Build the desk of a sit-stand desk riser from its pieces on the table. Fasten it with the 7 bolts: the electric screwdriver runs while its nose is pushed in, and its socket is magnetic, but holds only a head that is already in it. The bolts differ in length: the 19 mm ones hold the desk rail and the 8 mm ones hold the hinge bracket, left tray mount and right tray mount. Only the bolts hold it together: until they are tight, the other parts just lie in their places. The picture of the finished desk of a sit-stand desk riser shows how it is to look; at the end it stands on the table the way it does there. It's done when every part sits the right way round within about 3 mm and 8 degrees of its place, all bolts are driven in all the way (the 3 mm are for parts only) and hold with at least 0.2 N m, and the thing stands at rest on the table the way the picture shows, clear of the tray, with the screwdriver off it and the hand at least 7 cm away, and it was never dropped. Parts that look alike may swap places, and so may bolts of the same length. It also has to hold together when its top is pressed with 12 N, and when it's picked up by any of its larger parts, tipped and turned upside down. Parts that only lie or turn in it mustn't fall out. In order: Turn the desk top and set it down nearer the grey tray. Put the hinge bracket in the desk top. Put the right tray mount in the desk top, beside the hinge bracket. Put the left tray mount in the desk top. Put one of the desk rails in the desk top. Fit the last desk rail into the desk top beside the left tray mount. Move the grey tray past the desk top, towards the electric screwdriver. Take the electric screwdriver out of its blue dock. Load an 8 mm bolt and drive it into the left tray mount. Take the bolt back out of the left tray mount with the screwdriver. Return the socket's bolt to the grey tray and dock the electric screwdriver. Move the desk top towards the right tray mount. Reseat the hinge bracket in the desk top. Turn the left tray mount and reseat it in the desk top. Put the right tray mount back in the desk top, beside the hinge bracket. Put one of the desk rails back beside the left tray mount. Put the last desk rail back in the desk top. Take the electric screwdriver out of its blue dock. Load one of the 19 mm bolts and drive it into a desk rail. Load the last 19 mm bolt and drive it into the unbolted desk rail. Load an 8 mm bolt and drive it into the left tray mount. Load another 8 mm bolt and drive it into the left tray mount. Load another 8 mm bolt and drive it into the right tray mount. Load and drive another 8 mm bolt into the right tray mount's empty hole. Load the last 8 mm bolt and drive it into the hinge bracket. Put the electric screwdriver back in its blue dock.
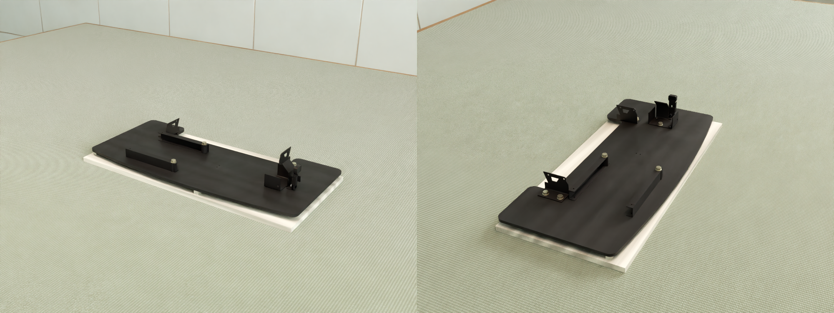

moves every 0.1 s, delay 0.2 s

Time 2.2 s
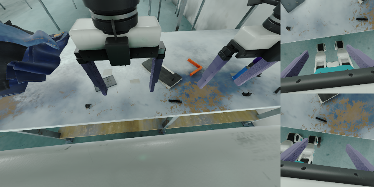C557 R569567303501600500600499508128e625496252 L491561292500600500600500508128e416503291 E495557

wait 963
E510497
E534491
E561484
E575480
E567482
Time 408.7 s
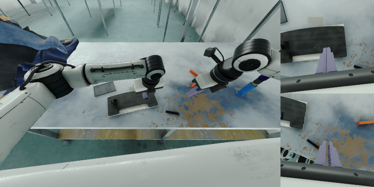C554 R564600321493596526596500527008e631542263 L507615329494597525597499526000e437551298 E494554

R510500494500502500500 L511499500500503500500e509496501 B500500506
R510500493500503500500 L511499499500503500500
R509500494500503500500 L509500499500502500500
R505500497 L506500499500502500500
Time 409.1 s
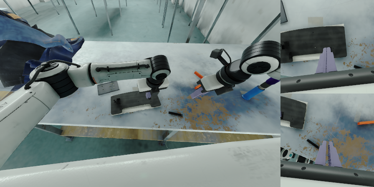C554 R569599318495596526597499522008e633540258 L512615328495597525598500522000e441550298 E494554

R502500499 L503500500
R501500499 L502500500
L501500500
hold
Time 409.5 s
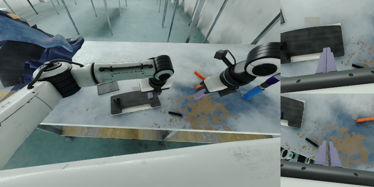C554 R571599317495596526598500520008e634539255 L514615328495597525598500519000e443549298 E494554

hold
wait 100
L500505500
L501513500
L502519500
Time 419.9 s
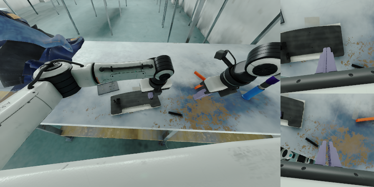C554 R571599317495596526598499520008e634539254 L514615328495597526598500519000e443549298 E494554

L502522500
L502521499
L501517499
L500512499
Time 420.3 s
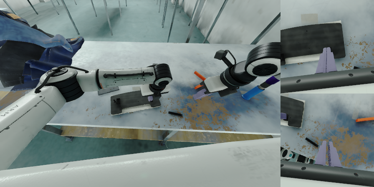C554 R571599317495596526598499520008e634539254 L515623328495597525598500520000e444553297 E494554

L500507500
L500504500
L500503499
L500502499
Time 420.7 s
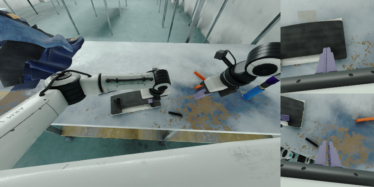C554 R571599317495596526598499520008e634539254 L515628328495597526598500519000e445556297 E494554

L500502500
hold
hold
hold
hold
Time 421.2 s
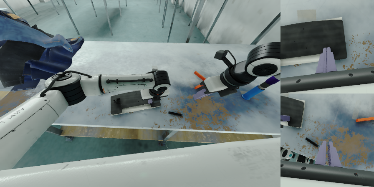C554 R571599317495596526598499520008e634538255 L515629328495597526598499519000e445557296 E494554

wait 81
L500501500500500500514
L500501500500500500509
hold
hold
hold
hold
hold
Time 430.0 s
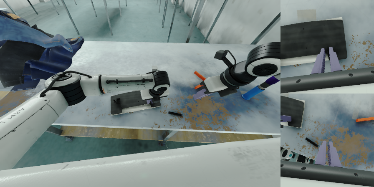C554 R571599317495596526598499520008e634538254 L515629328495597526598499519008e445557296 E494554

L500497499
L501493498
L501489498
L501487497
L501480495e499488503
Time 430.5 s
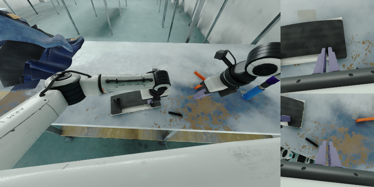C554 R571599317495596526598499520008e634539254 L515628327495597526598499519008e445557296 E494554

L501473493
L501474494
L501480495
L501489497
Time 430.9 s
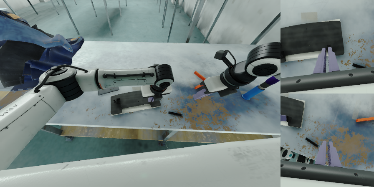C554 R571600317495596526598499520008e634538254 L516621326496596526598499519008e444552298 E494554

L501496499
hold
hold
hold
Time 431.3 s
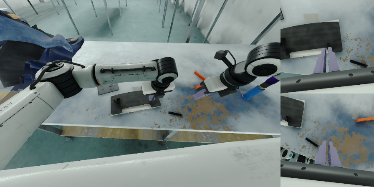C554 R571600317495596526598499520008e634539254 L516613324496597526598499519008e444550298 E494554

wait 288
R499501499500498500506 L498499499
R495506498499493499500 L491495498
R490511497497486497517 L482490497
R484516495496478496500 L473486494
R480520493495473495526 L468483492e468491500
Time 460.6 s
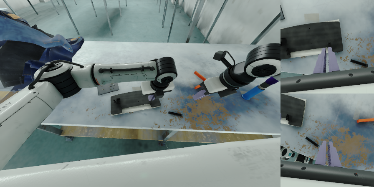C554 R570601316494597525597499525008e634539255 L515612323495597526598499519008e443550298 E494554

R479522493495471495500 L466483493
R479523493495470495509 L468485494
R480524493494470495500 L475488495
R480524493494471495500 L484492497
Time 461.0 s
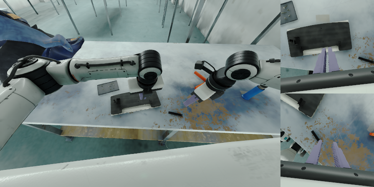C554 R562609314493599516580496560036e630544264 L501605321496596526598499519008e429546298 E494554

R480522494495472495500 L493497498
R482519495496474495500
R487515496497480496500
R492510498498487498500e491503510
